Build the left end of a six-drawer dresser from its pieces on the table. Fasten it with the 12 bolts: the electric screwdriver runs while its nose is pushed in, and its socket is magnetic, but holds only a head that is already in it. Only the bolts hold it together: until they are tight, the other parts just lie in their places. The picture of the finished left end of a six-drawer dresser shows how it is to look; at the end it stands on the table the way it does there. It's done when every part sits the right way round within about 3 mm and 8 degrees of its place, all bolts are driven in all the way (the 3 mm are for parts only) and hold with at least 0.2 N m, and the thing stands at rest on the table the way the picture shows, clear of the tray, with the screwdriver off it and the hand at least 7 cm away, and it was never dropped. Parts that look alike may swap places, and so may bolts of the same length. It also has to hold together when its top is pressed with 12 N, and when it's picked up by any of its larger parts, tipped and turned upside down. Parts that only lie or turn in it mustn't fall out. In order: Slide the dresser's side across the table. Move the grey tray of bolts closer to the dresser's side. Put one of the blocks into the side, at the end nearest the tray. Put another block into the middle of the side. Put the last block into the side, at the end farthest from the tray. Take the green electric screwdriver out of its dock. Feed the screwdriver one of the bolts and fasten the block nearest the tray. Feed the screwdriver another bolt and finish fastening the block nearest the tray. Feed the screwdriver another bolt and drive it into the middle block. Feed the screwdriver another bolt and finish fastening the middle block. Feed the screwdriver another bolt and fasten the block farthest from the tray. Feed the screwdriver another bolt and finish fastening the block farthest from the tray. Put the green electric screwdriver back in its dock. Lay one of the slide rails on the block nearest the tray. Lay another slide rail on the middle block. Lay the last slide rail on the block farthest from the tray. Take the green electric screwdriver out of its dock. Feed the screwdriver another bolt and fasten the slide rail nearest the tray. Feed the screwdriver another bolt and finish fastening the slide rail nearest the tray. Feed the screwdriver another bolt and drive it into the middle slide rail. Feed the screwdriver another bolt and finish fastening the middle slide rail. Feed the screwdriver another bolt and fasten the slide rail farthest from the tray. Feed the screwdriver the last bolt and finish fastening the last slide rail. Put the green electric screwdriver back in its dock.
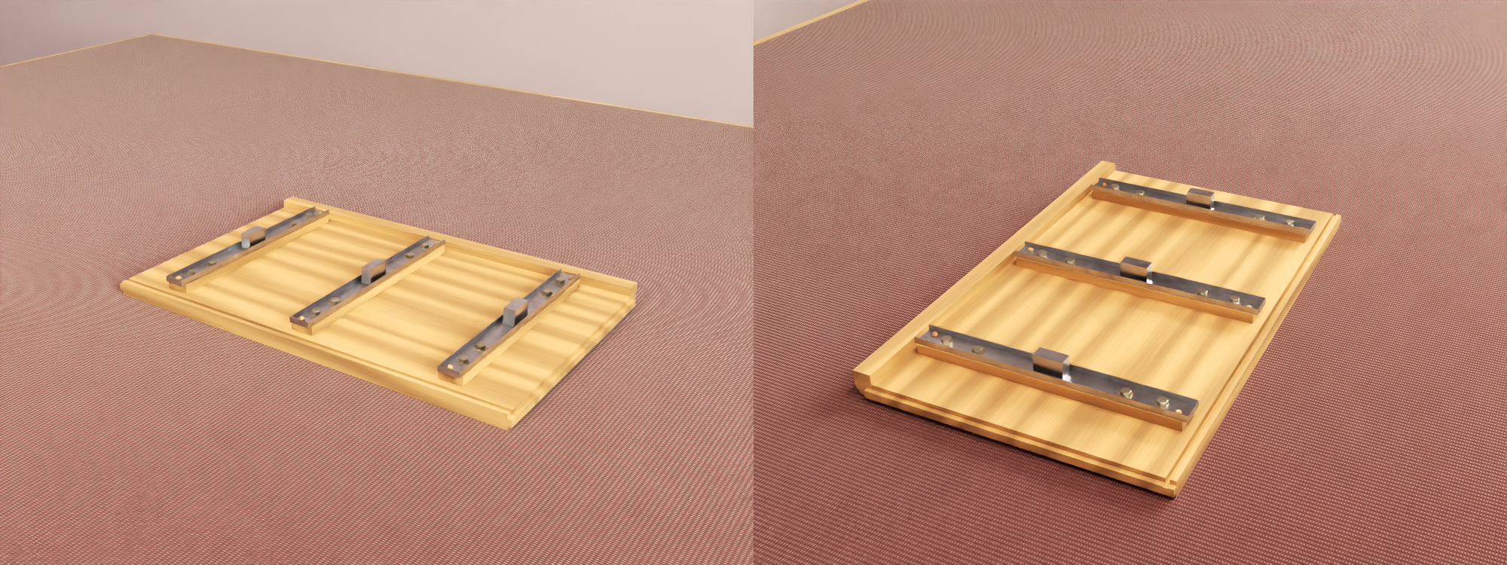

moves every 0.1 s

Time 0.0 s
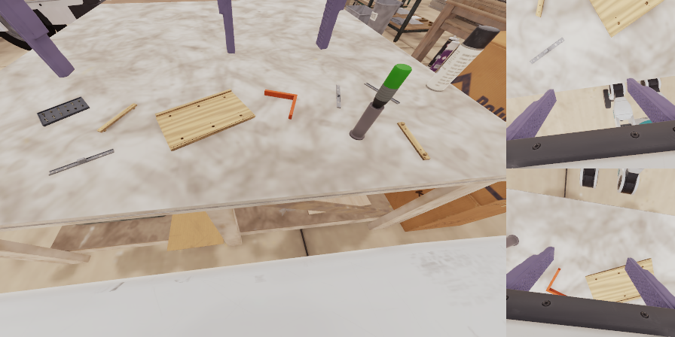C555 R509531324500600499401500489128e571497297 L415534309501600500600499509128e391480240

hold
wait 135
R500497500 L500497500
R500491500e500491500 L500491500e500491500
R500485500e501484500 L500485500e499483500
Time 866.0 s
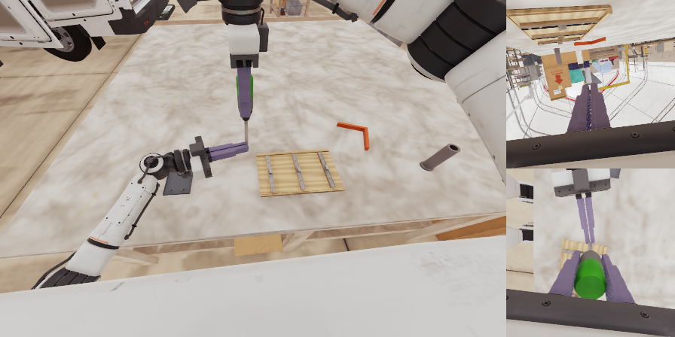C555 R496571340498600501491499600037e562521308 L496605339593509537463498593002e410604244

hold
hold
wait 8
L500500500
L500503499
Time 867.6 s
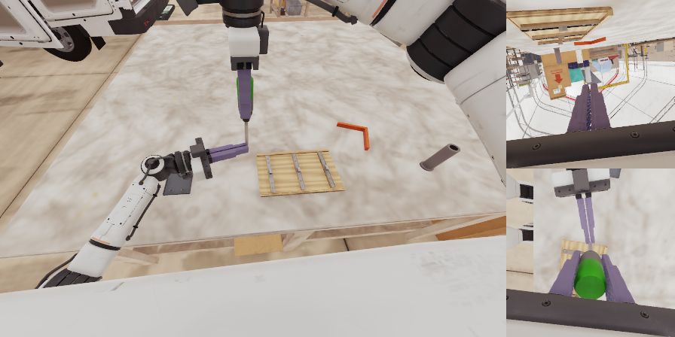C555 R496572340498600501491499600037e562522308 L496606339593508537463499593003e411605243

L500502500500500501500
hold
L500500500500500500497
hold
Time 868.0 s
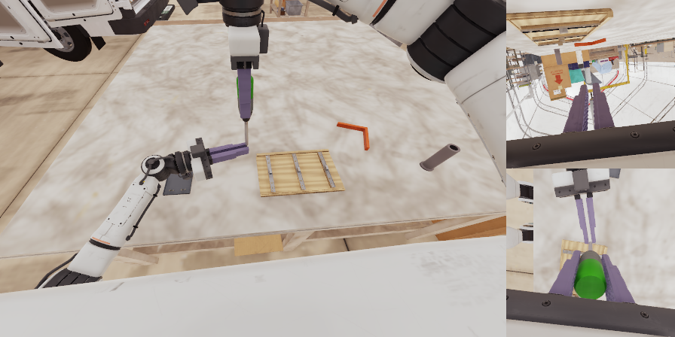C555 R496572340497600501491499600037e562522308 L496607339593509537463499593009e411605244

L500501499
L500503499
L500507500
L500511500500500500503
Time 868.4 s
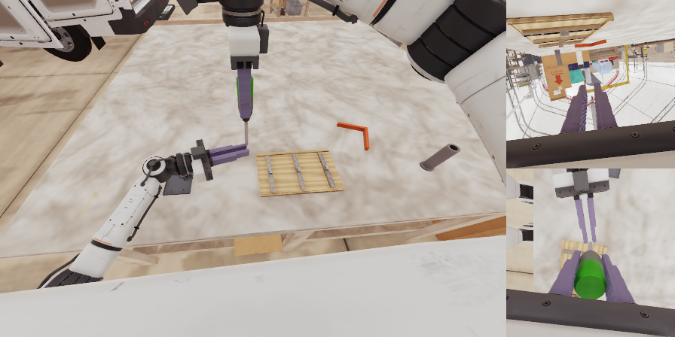C555 R496572340497600501491499600037e562521308 L496609339593509537463499593013e412605243

L500511499
L499508500
L499504501500500500497
L500502500
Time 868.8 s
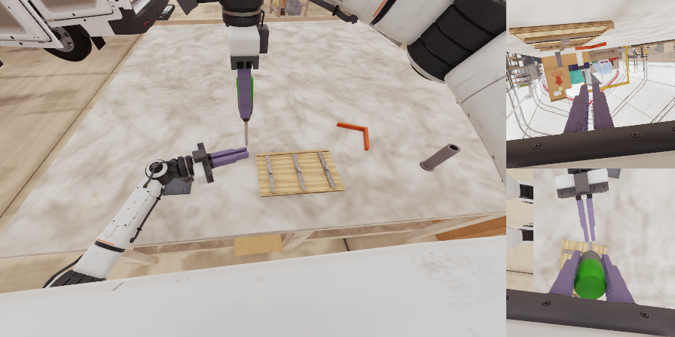C555 R496572340497600501491499600037e562521308 L496612339593509537463499593008e413606243

hold
hold
hold
hold
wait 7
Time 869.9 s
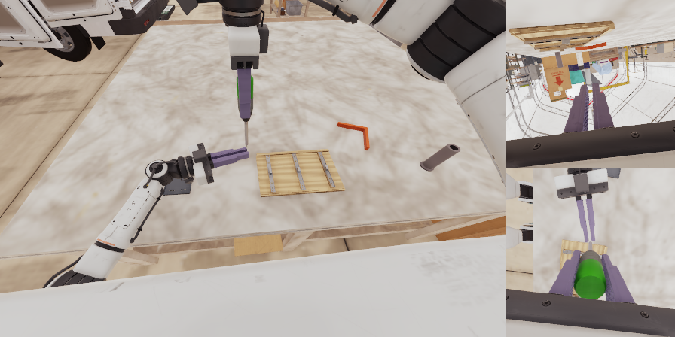C555 R496572340497600501491499600037e562522308 L496612338593509537463499593008e413606243

hold
hold
hold
hold
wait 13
